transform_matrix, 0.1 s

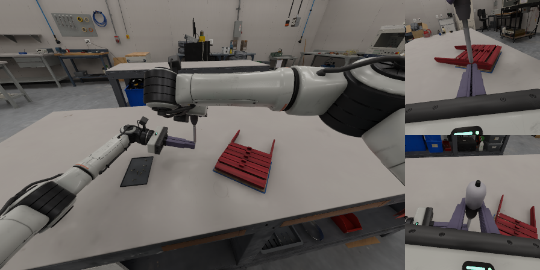R 609 47 230, 82 -14 -56, -17 -99 -1, 30. L 599 61 85, 1 -98 -20, -100 -1 0, 2. Base. Camera 158 3 448, 82 3 -57, 4 -100 0
right matrix: 0.549 -0.167 0.819 0.609 -0.099 -0.986 -0.135 0.047 0.830 -0.007 -0.558 0.230; gripper: 0.030
left matrix: 0.004 -1.000 0.006 0.599 -0.198 -0.006 -0.980 0.061 0.980 0.003 -0.198 0.085; gripper: 0.002
base: 0.000 0.000 0.000

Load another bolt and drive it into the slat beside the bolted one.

right matrix: 0.555 -0.168 0.814 0.610 -0.095 -0.986 -0.139 0.047 0.826 -0.001 -0.564 0.228; gripper: 0.020
left matrix: 0.004 -1.000 0.007 0.599 -0.192 -0.008 -0.981 0.062 0.981 0.003 -0.192 0.086; gripper: 0.000
base: 0.000 0.000 0.001
